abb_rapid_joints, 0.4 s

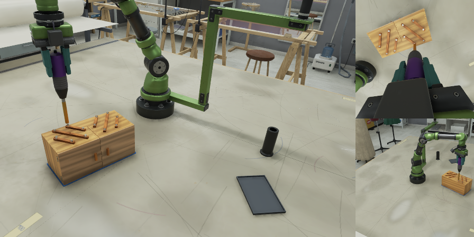R joints 37 24 49 73 -52 110 -91, 435 -28 1065, 1 2 -100, 90 -43 0, 37. Camera 879 607 1348, -75 -42 -51, -52 85 6
MoveAbsJ [37.3,23.9,48.9,72.9,-52.4,109.8,-91.4], vmax, fine, tool0;
g_MoveTo 36.8;

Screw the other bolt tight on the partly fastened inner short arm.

MoveAbsJ [37.4,23.8,48.9,73.2,-52.1,109.4,-91.2], vmax, fine, tool0;
g_MoveTo 26.8;
